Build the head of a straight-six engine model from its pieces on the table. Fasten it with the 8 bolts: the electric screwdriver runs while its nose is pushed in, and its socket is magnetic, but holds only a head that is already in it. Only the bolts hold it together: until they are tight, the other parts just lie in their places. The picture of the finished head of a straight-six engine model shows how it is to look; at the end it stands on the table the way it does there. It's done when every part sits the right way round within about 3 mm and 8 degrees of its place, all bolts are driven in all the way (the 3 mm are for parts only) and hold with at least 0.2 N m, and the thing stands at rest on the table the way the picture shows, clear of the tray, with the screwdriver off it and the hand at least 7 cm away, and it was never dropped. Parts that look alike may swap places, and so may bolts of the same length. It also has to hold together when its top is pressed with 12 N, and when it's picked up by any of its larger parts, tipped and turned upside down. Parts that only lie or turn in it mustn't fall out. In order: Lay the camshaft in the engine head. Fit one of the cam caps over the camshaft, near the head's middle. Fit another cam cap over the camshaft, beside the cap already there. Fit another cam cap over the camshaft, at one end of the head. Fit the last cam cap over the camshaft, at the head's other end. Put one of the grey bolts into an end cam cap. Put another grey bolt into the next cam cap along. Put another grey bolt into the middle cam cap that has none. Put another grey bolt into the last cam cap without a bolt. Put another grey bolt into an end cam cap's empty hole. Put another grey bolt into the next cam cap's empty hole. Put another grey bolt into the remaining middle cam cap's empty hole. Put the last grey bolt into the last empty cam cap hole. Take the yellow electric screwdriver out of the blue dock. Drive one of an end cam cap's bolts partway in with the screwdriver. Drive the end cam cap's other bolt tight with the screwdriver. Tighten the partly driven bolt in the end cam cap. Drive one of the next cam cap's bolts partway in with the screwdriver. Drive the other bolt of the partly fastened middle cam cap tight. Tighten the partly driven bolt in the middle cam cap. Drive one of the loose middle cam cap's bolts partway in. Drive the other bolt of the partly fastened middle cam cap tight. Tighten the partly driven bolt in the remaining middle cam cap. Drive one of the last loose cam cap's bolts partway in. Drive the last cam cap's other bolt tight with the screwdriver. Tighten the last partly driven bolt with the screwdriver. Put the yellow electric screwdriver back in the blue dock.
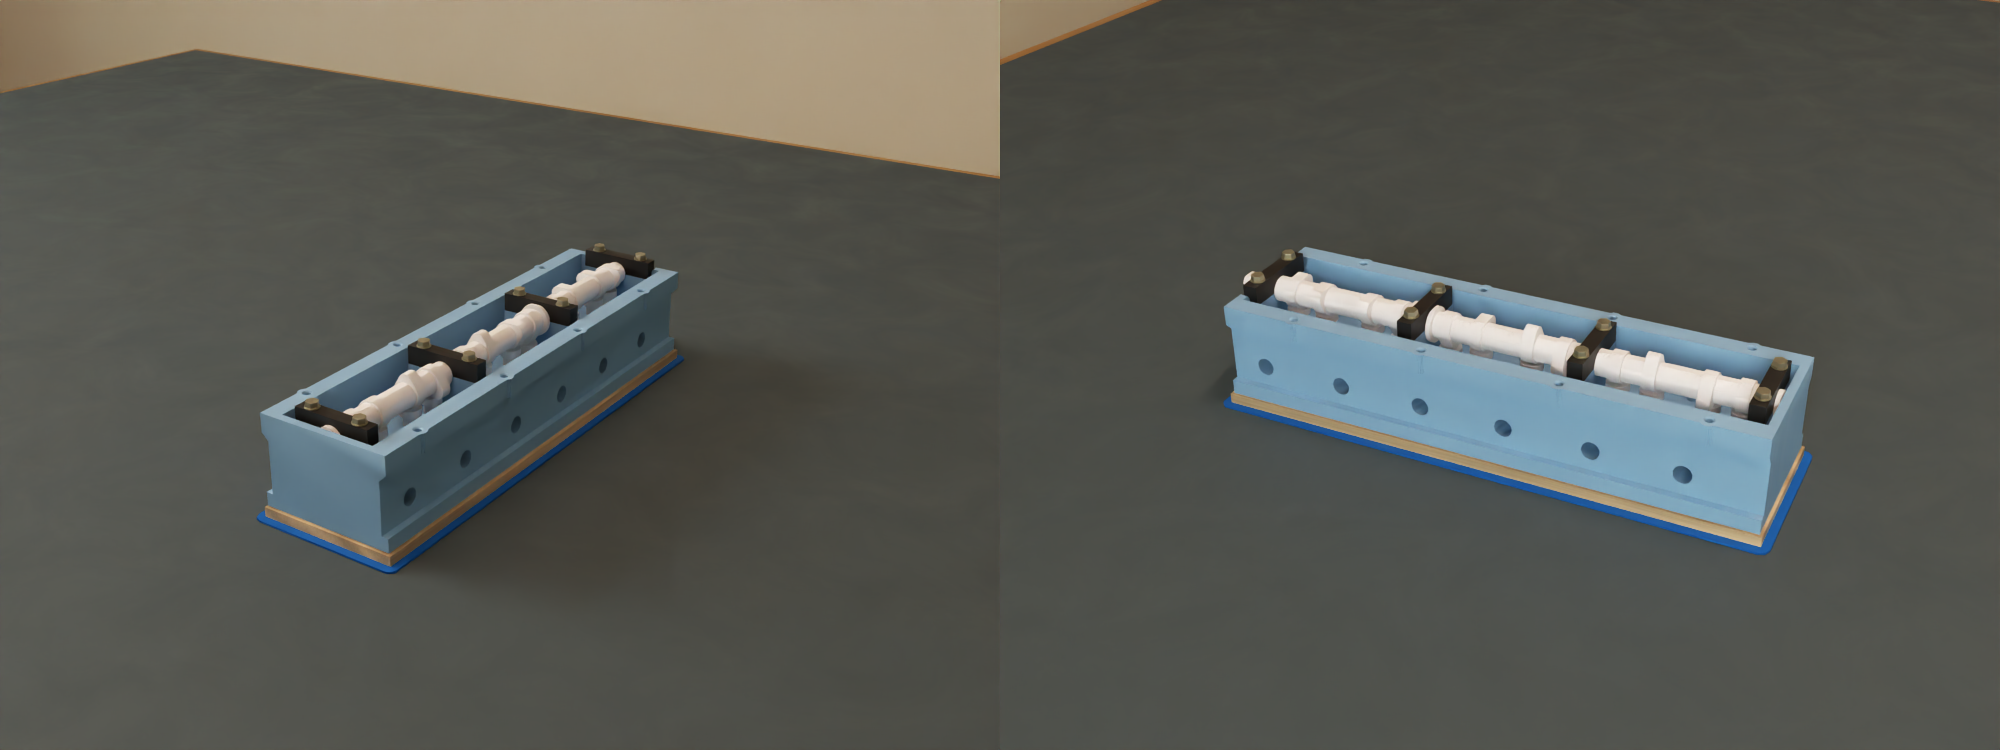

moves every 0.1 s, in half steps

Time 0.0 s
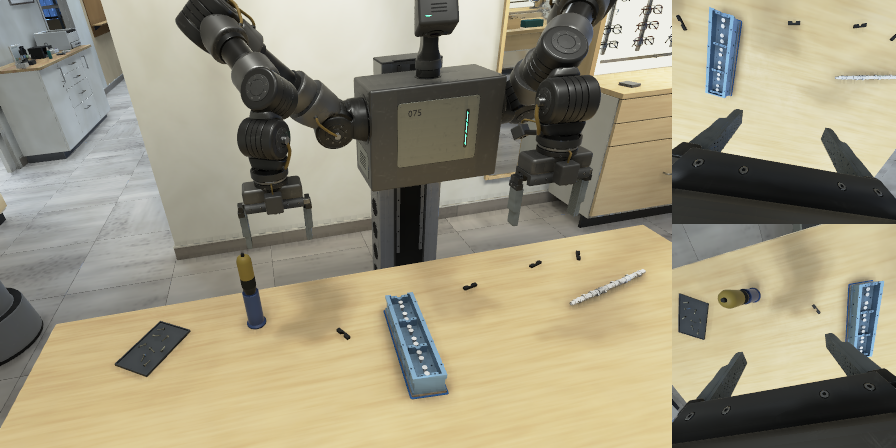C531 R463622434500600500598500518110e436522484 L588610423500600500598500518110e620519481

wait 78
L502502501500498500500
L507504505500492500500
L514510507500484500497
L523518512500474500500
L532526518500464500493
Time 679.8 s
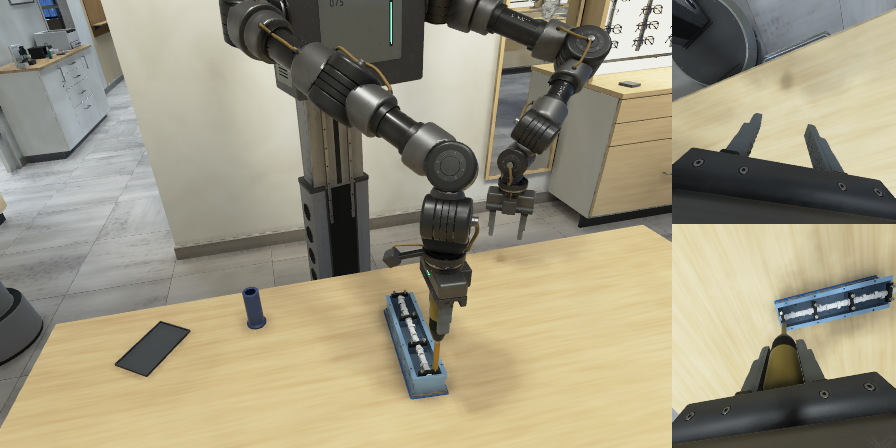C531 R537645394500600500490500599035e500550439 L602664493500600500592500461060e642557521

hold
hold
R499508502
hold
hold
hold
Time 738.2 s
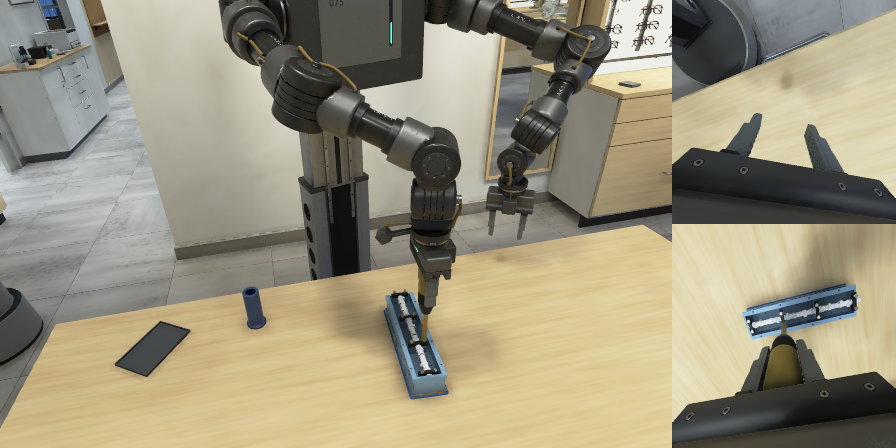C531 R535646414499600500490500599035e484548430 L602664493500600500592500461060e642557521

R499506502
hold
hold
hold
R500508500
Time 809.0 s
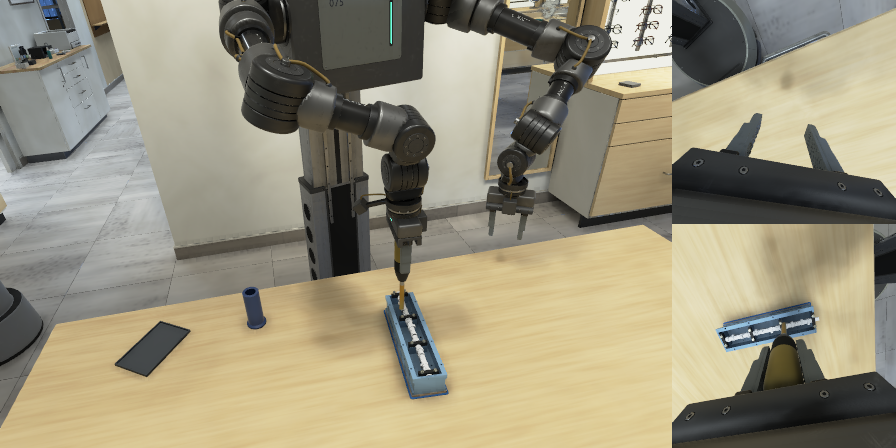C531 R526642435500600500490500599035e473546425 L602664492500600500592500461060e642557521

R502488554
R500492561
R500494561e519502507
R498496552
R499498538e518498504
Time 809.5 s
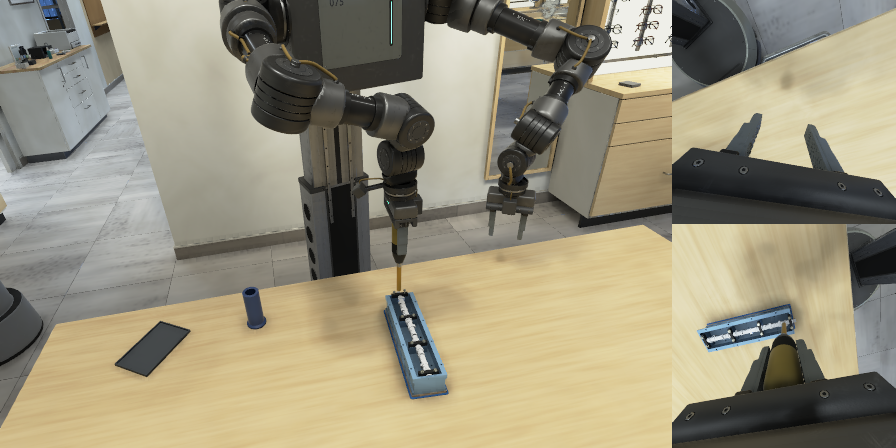C531 R526640450500600499490501599035e476547426 L602664493500600500592500461060e642557521

R500500523
R500498511e508492501
hold
hold
hold
hold
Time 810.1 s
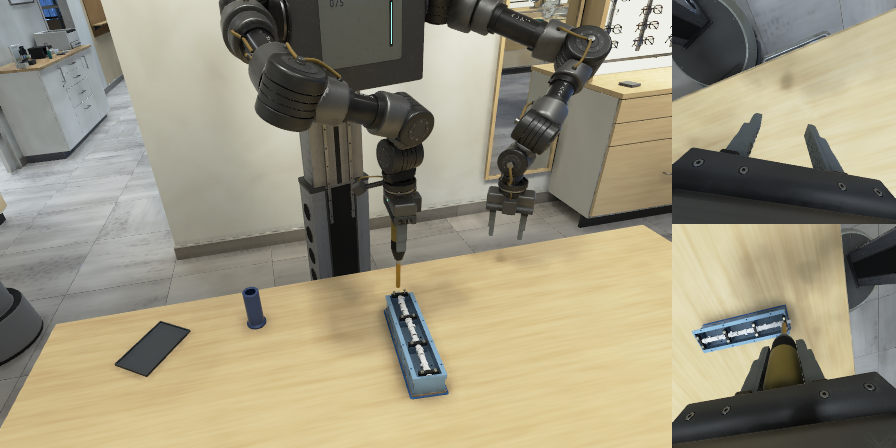C531 R526641453500600500490500599035e478546427 L602664492500600500592500461060e642558521

hold
hold
hold
hold
hold
hold
hold
hold
R500498500
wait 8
R497500501
R496504501
R493506502
R493506502
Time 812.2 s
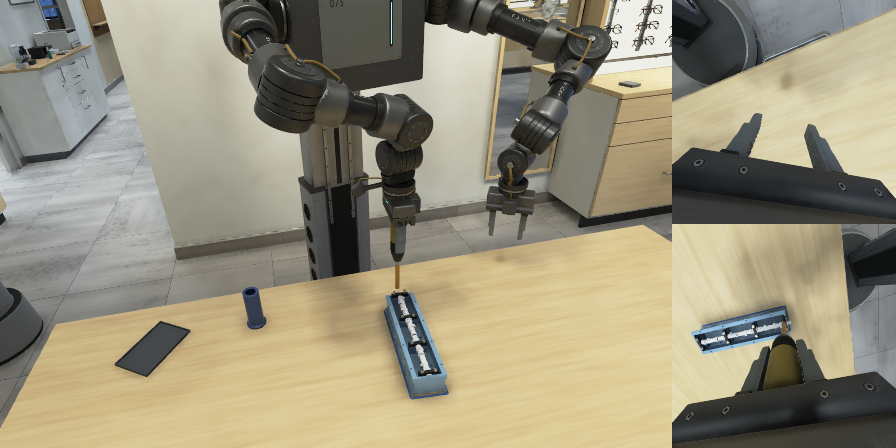C531 R525642453500600500490500599035e477547427 L602664492500600500592500461060e642558521

R491506501
R491506501
R494506500
R497506501
R499504502
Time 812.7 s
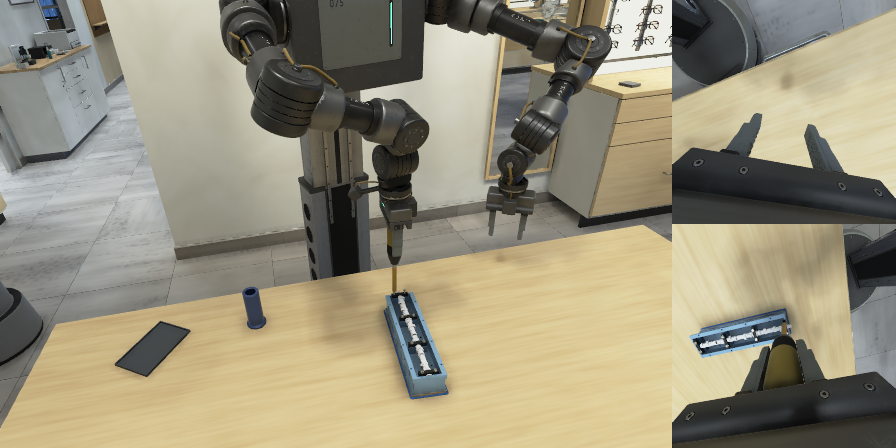C531 R524644453500600500489500599035e476548426 L602664492500600500592500461060e642558521

R499504502
hold
R499502502500508500500
R500502500500522500500
R500502500500534500500
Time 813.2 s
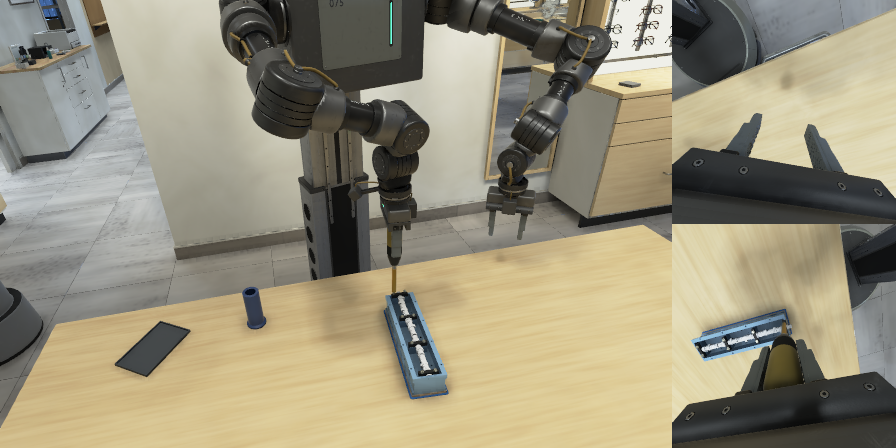C531 R524644453499600499496501600035e476549427 L602664493500600500592500461060e642558521

R500502500501540498500
R502500501501540498500
R502500501501540498500
R502500501501540498500e497504501
R501500503501542498500e503492499
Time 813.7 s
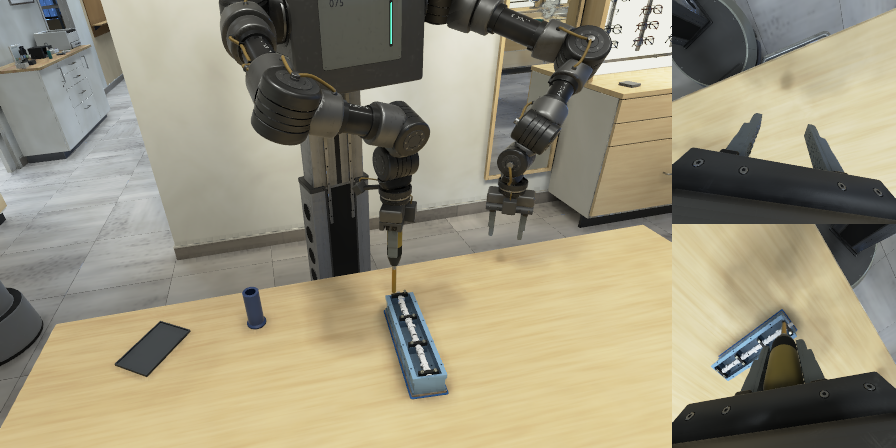C531 R524645453500600499532501595035e475551427 L602664492500600500592500461060e642557521

R499500502500534500500e508482496
R499498502500516500500
R500498500500496500500
R501498498500478500500
R498498499500466500500
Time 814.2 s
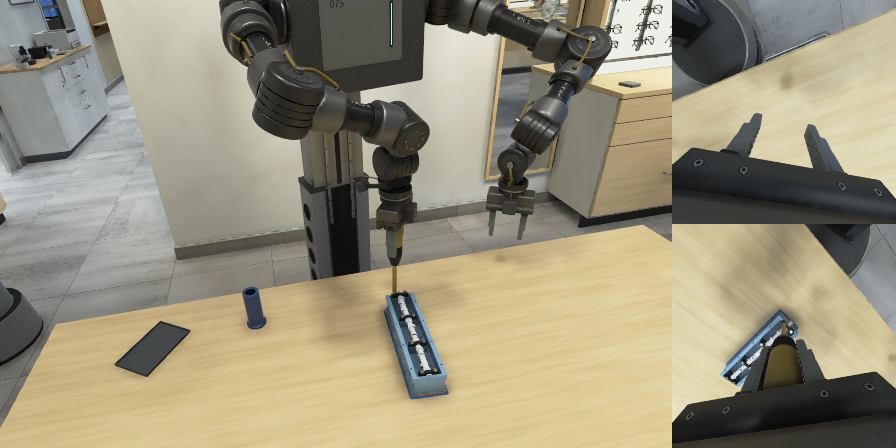C531 R524645453500600500540501592035e477549427 L602664492500600500592500461060e642558521

R498498499500460500500
R500498500500460500500
R500498500500460500500e508486501
R500498500500460500500
R500498500500460500500
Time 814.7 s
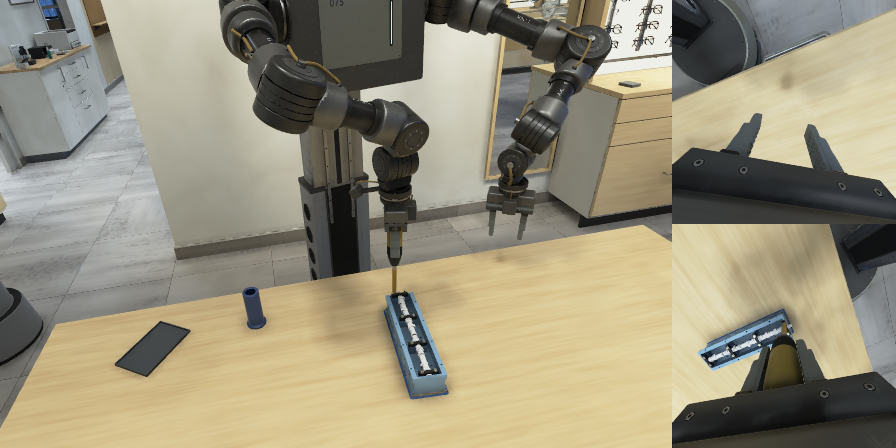C531 R524645453500600500505500600035e477546427 L602664492500600500592500461060e642557521

R502500501500468500500
R500498500500482500500
hold
R499498502498500499500
hold
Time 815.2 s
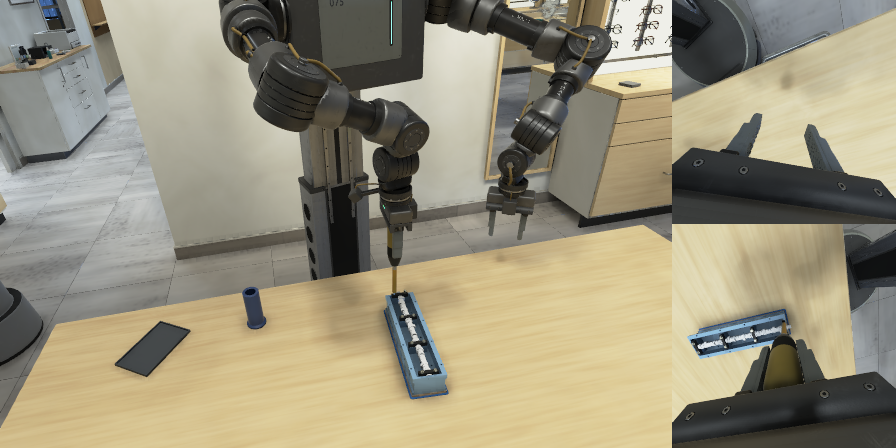C531 R524645453500600500489500599035e478546427 L602664492500600500592500461060e642557521

hold
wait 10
R500500500
R500502500
R500504500
R500506500
